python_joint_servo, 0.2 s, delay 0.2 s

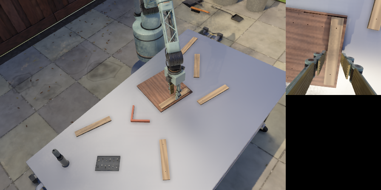R joints 101 42 97 0 41 -113, -121 -797 67, 0 0 -100, 22 -98 0, 50. Torso joints 10. Base. Camera -580 -1758 1404, 15 61 -78, 93 -36 -10
arm.servo_j([1.757, 0.735, 1.690, 0.002, 0.721, -1.979])
arm.gripper.move(0.050)
torso.move(0.010)
base.move(0.000, 0.000, 0.000)

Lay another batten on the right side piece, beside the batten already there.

arm.servo_j([1.758, 0.723, 1.687, 0.001, 0.734, -1.953])
arm.gripper.move(0.064)
